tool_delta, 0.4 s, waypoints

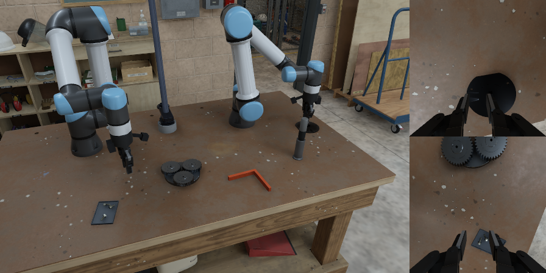R -301 673 894, 0 100 0, 50 0 -87, 40. L 527 745 1392, -1 100 -1, 1 1 100, 30. Camera 825, -1 52 85, 100 1 0

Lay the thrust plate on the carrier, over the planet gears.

R500500500500500500500 L471534521500499480500
